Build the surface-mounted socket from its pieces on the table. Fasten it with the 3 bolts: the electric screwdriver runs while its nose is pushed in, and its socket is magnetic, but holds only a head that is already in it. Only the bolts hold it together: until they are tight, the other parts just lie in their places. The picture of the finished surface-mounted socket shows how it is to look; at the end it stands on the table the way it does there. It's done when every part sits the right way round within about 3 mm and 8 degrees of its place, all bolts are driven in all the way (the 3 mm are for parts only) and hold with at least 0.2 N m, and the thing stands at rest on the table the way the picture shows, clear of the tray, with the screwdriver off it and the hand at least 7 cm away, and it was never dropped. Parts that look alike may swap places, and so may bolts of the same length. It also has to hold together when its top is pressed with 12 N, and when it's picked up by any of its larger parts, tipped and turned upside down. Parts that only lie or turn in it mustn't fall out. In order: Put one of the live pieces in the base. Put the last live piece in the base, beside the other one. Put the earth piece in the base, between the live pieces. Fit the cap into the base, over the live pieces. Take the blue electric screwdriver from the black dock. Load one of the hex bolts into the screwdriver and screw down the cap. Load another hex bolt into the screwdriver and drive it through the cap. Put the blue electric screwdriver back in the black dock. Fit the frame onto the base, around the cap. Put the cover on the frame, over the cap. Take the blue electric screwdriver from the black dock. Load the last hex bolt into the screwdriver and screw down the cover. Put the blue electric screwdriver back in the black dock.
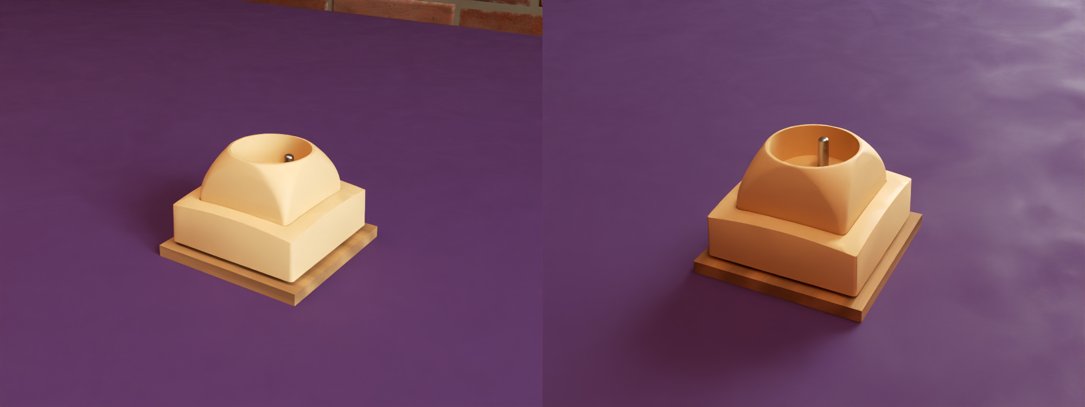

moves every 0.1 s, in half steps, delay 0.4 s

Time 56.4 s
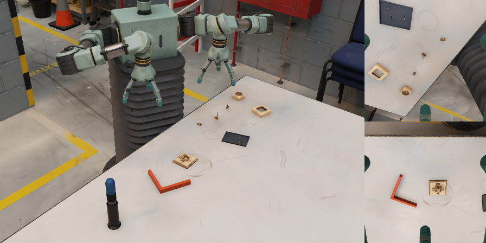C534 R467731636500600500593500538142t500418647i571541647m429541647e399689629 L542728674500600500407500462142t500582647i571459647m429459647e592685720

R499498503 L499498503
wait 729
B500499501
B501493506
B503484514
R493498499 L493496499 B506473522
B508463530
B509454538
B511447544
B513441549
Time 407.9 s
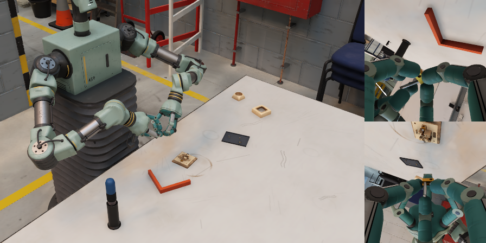C534 R481757611564565542449495586016t500484647i514508646m486508646e386738551 L487764615472564429562569538009t500504630i516494632m484493632e519745723

hold
Rt500502499i498499499m502499499
Rt500505498i494497497m506497497
Rt500508496i490494495m510494495
Rt500508496i491495495m509495495
Rt500505498m507496497
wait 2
Rt500504498i495497498
hold
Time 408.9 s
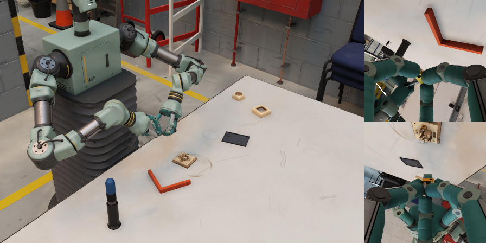C534 R481757611564565542449495586002t500490644i507504643m493504643e386738551 L487764615472564429562569538009t500504630i516493632m484493632e519745723

hold
hold
Rm505497497
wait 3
Lt500500499
Lm511501494
hold
hold
Li488501494
hold
hold
Lt500499499i491503495m509503495
hold
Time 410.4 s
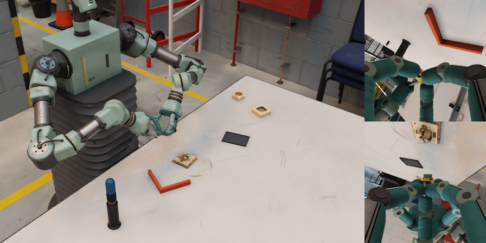C534 R481757611564565542449495586001t500491644i507504644m493504644e386738551 L487764615472564429562569538009t500504630i516493632m484493632e519745723

hold
hold
hold
hold
hold
hold
hold
hold
hold
hold
hold
hold
Rt500503499
hold
hold
Rt500504498
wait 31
Ri495498497
hold
Li491502495
hold
hold
Lm510502494
Li492502495m509502495
Lt500499500i496501498m504501498
Lt500501500i501500500m499500500
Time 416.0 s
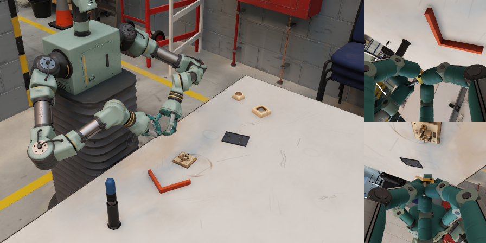C534 R481757611564565542449495586001t500491644i507504643m493504644e386738551 L487764615472564429562569538009t500504629i516494632m484494632e519745723

Lt500502500i502499500m498499500
Lt500504500i503498500m497498500
Lt500505500i504498500m496498500
Lt500513501i505496500m495496500
Lt500512502i502497500m498497500
Lt500510502i499498500m501498500
Lt500505502
hold
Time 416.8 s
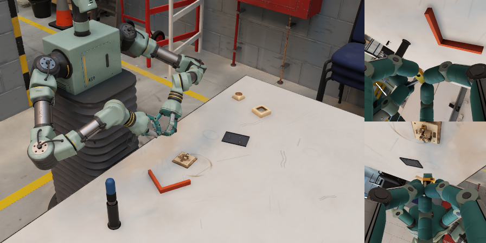C534 R481757611564565542449495586001t500491644i507504643m493504644e386738551 L487764615472564429562569538015t500507629i518492632m482492632e519745723

Lm501500501
hold
hold
hold
Ri496497497
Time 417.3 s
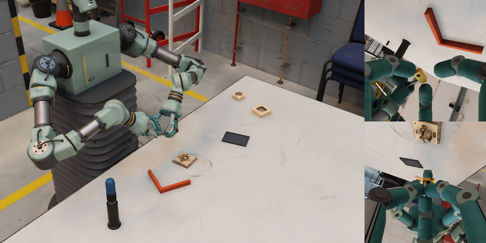C534 R481757611564565542449495586001t500491644i507504643m493504644e386738551 L487764615472564429562569538027t500521632i519490632m481490633e519745723

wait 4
L498496504
Ri496498498 L502492509
L506484518e508482514
L509474528
L512464539
L515456544
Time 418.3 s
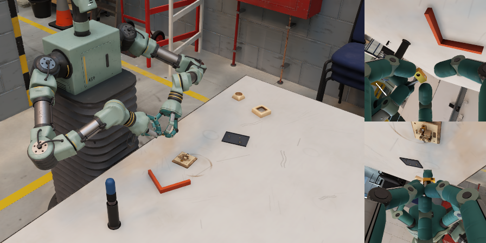C534 R481757611564565542449495586001t500491644i507504643m493504644e386738551 L486764615472564429562569538027t500521632i519490632m481490633e519745723

L515460542
L512468534
L506480521
L503488510
hold
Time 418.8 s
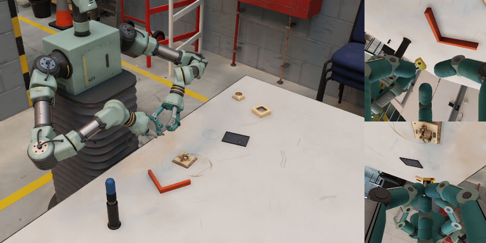C534 R481757611564565542449495586001t500491644i507504643m493504644e386738551 L489759622473564428562569538027t500521632i519490632m481490633e521740729

hold
hold
hold
hold
Rt500504498
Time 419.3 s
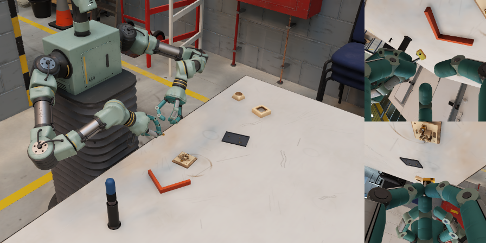C534 R481757611564565542449495586001t500491644i507504643m493504644e386738551 L491755626472564429562569538027t500521632i519490632m481490633e521737734

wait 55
Rm505498497
hold
hold
hold
hold
hold
Rt500505497
hold
Rm504497497
Rt500504498
hold
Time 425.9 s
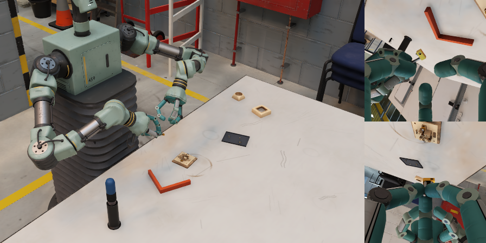C534 R481757611564565542449495586001t500491644i507504643m493504643e386738551 L491755626472564429562569538027t500521632i519490632m481490633e521737734

hold
hold
hold
hold
hold
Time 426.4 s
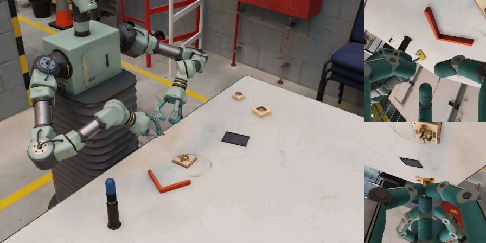C534 R481757611564565542449495586001t500491644i507504644m493504643e386738551 L491755626472564429562569538027t500521632i519490632m481490633e521737734

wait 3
R500498503497498500500 L498496507
R502498503492492499500 L496494521
R508500504482482496500 L495490542
R515504506467468493500 L494484571
R520508510454456490500 L493480592
R526510510445446488500 L492478606
R527510512442440487500 L492478600
R529510511440434489500 L493482579
R529510508441432490500 L495488552
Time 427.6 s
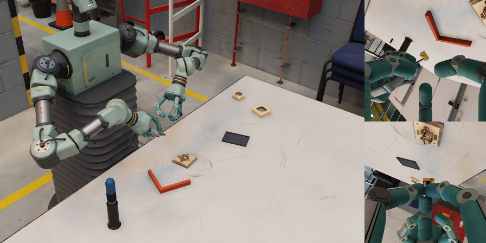C534 R482757611561568541441504581001t500491644i507504644m493504643e390736551 L490753632472564428562569538027t500521632i519490632m481490633e521735740

R529512508445430492500 L495492527
R529512508447428494500
R529512511449426494500
R529512511452424494500
R529512511455422497500m505498498
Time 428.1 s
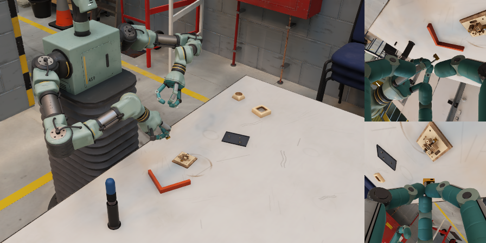C534 R489761614550580535415537537001t500491644i507504644m493504643e404724551 L489750652473564428562569538027t500521632i519490632m482490633e515727761

R527510509458420498500
R527510509459420499500
R527512509463418501500m505497497
R529512511464416503500
R529512511468416505500
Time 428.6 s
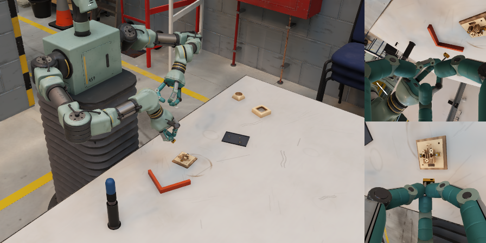C534 R495765616536590526415543470001t500491644i507504644m493504643e419711557 L489749653472564428562569538027t500521632i519490632m482490633e515726763

R527512509471416505500
R527512509473414508500
R527512509476414509500
R527512509479414512500
R527516509481416512500
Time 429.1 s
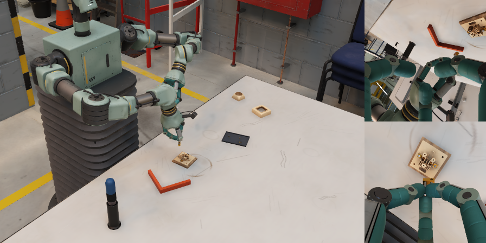C534 R502768618520596517452525416001t500491644i507504644m493504644e433701567 L489749653472564428562569538027t500521632i519490632m482490633e515726763

R525522509484422512500
R519536508490436510500
R513546507493454508500
R505552503495472504500
R501546502
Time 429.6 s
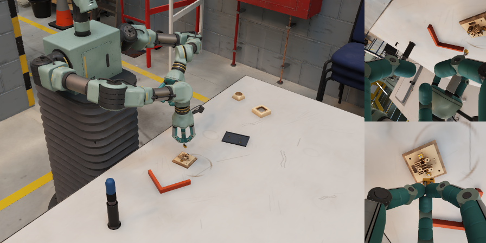C534 R508772619504600507512507401001t500491644i507504644m493504644e445696582 L489749653472564428562569538027t500521632i519490632m482490633e515726763

R497534500
R497520500
R497508500500500500500
hold
hold
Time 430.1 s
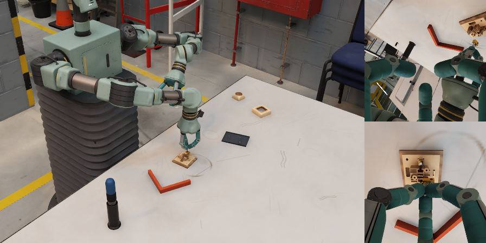C534 R511782620497600502544503410001t500491644i507504644m493504644e452701591 L490749653472564428562569538027t500521632i519490632m482490633e515726763

hold
hold
hold
Ri495497497
hold
hold
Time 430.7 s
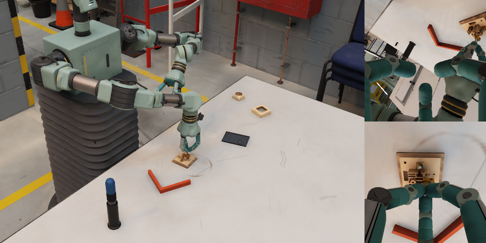C534 R511785620496600502545503411000t500491644i507504644m493504644e452703592 L489749653472564428562569538027t500521632i519490632m482490633e515726763

hold
hold
Rt501503498
hold
hold
Rm504497497
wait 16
Rt501504499
Rt501504499
hold
Rt501504498
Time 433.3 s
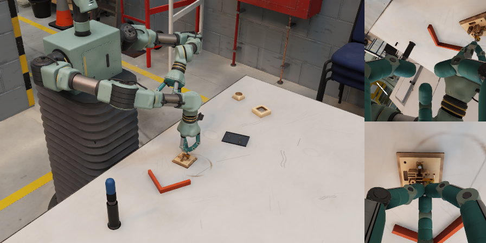C534 R511785620496600502545503411001t500491644i507504643m493504643e452703592 L489749653472564428562569538027t500521632i519490632m482490633e515726763

Rt501504498
Rt501504498
Rt501504498
Rt501504498
Rt501504498
Rt501504498
Rt501504498
Rt501504498
Rt501504498
Rt501504498
Rt501504498
Rt501504498
R494500499500502497500t501504498
R493504498502502496500t501504498
R493508495502502496500t501504498
R495510497t501504498
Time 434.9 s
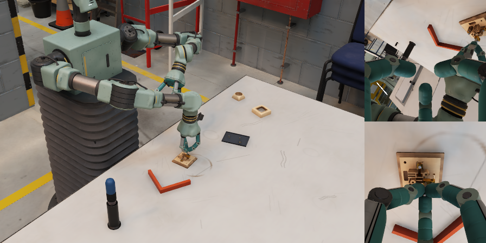C534 R511785620496600502545503411001t500491644i507504643m493504643e452703592 L489749653472564428562569538027t500521632i519490632m482490633e515726763

R497506500502500499500t501504498
R496502501 L497498500
hold
hold
hold
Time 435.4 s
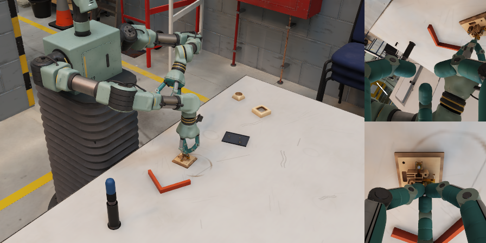C534 R511786620498600503544503410001t500491644i507504643m493504643e451704590 L489749653472564428562569538027t500521632i519490632m482490633e515726763

Rm504498498
hold
Ri496497498
hold
hold
hold
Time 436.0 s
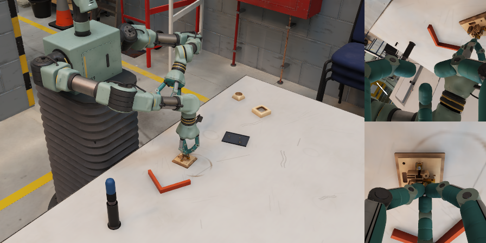C534 R511787620499600503544503410001t500491644i507504643m493504643e451705590 L489749653472564428562569538027t500521632i519490632m482490633e515726763

Rt501504497
Rt501504497
Ri495497497
Rt501504498m504497498
Rt501504498
Rt501504498
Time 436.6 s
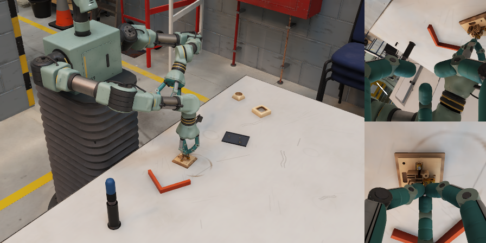C534 R511787620499600503544503410001t500491644i507504644m493504644e451705590 L489749653472564428562569538027t500521632i519490632m482490633e515726763

Rt501504498
Rt501504498
Rt501504498
Rt501504498
Rt501504498
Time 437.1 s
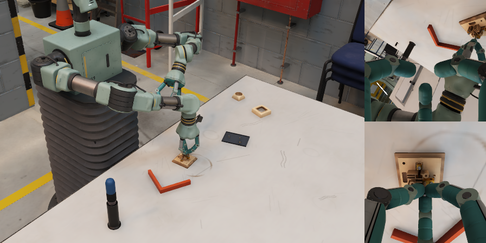C534 R511787620499600503544503410001t500491644i507504644m493504644e451705590 L489749653472564428562569538027t500521632i519490632m482490633e515726763

Rt501504498
Rt501504498m505497497
Rt501504498
Rt501504498
Rt501504498
Rt501504498
Rt501504498
Rt501504498
Rt501504498
Rt501504498
Rt501504498
Rt501504498
Rt501504498
Rt501504498
Rt501504498
Rt501504498
Rt501504498
Rt501504498
R499500498503500500500t501504498
R499502498507500502500t501504498
R499502498510500503500
R499500498
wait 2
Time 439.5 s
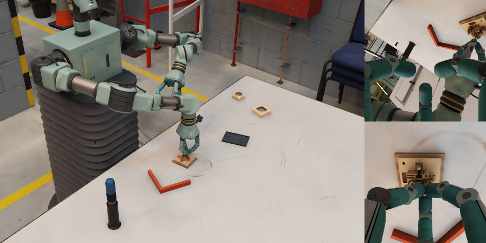C534 R511787620498600504544504410001t500491644i507504644m493504644e451705590 L489749653472564428562569538027t500521632i519490632m482490633e515726763

R498496501
hold
R497498502
hold
hold
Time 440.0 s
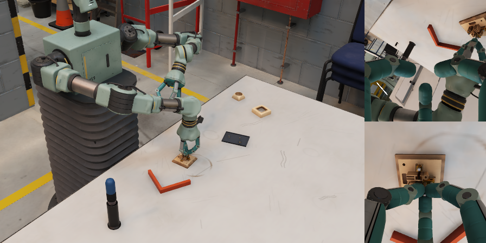C534 R511788620497600507544508410001t500491644i507504644m493504644e450707590 L489749653472564428562569538027t500521632i519490632m482490633e515726763

R494498499
hold
R496498498
R498498497
hold
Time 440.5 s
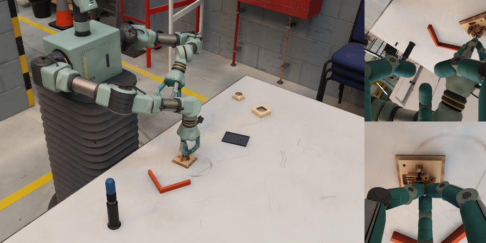C534 R511788620497600507544508410001t500491644i507504644m493504644e451707590 L489749653472564428562569538027t500521632i519490632m482490633e515726763

R499498498
hold
R498498501
R497496502
R495496504t501503499
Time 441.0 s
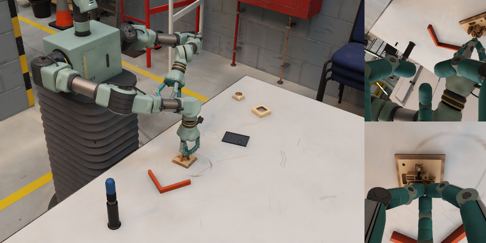C534 R511788620497600507544508410001t500491644i507504644m493504644e450707590 L489749653472564428562569538027t500521632i519490632m482490633e515726763

Rt501503499
R496498501t501504498
R496498498t501504498
Rt501504498
Rt501504498
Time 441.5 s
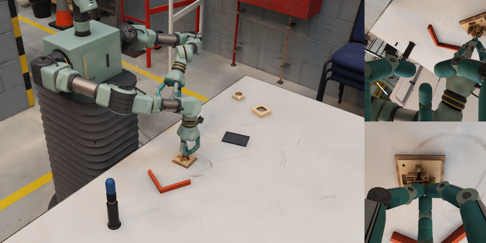C534 R511788620497600507544508410001t500491644i507504644m493504644e451707590 L489749653472564428562569538027t500521632i519490632m482490633e515726763

R497500500t501504498
Rt501504498
R497502500t501504498
Rt501504498
R497502500t501504498
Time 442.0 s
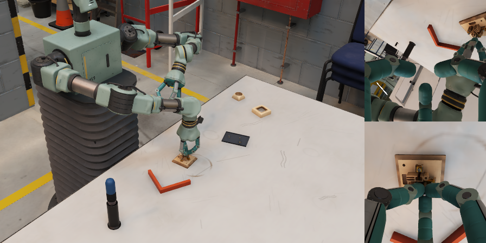C534 R511788620497600507544508410001t500491644i507504644m493504644e451707590 L489749653472564428562569538027t500521632i519490632m482490633e515726763

Rt501504498
R497500500t501504498
Rt501504498
Rt501504498
Rt501504498
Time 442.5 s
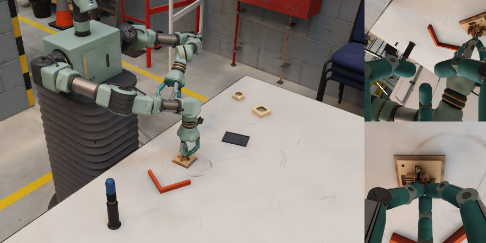C534 R511789620497600507544508410001t500491644i507504644m493504644e451707590 L489749653472564428562569538027t500521632i519490632m482490633e515726763

Rt501504498
Rt501504498
Rt501504498
Rt501504498
Rt501504498
Rt501504498
Rt501504498
Rt501504498
Rt501504498
Rt501504498
Rt501504498
Rt501504498
Rt501504498
Rt501504498
Rt501504498
Rt501504498
Rt501504498
Rt501504498
Rt501504498
Rt501504498
Rt501504498
Rt501504498
Rt501504498
Rt501504498
Rt501504498
Rt501504498
Rt501504498
Rt501504498
Rt501504498
Rt501504498
Rt501504498
Rt501504498
Rt501504498
Rt501504498
Rt501504498
Rt501504498
Rt501504498
Rt501504498
Rt501504498
Rt501504498
Rt501504498
Rt501504498m504497498
Rt501504498
Rt501504498
Rt501504498i496498498m504497497
Rt500503498i497498498m503498498
Rt500501500i499499500m501499500
Rt500499500i501500500m499501500
Rt500498500i502501500m498501500
Rt500498500i502502500m498501500
hold
Rt500499500i501501500m499501500
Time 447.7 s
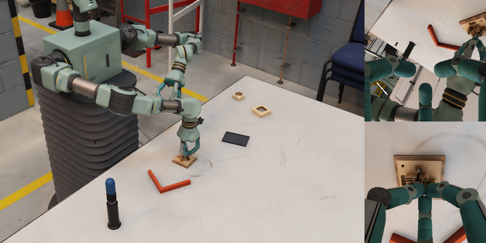C534 R511789620497600507544508410001t500490644i507504644m493504644e451708590 L489749653472564428562569538027t500521632i519490632m482490633e515726763

Rt500497501i503502501m497502501
Rt500496501i504502502m496503502
Ri504502502m496503502
Rt500498501i503502502m497502502
Rt500499501i502501501m498501501
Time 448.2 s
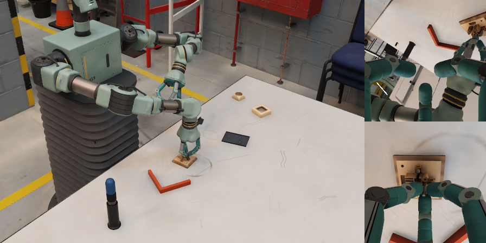C534 R511789620497600507544508410006t500488645i509505644m491505644e451708590 L490749653472564428562569538027t500521632i519490632m482490633e515726763

Rt500499501i502501501
hold
R497496500
R496490501
R496478501
R496464501
R497456500
R497458500
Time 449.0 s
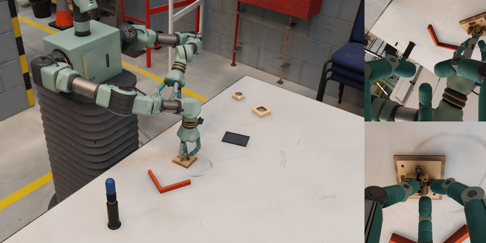C534 R511789620497600507544508410017t500483647i514508646m486508646e451708590 L489749653472564428562569538027t500521632i519490632m482490633e515726763

R494468499
R496480498
R497490500
hold
hold
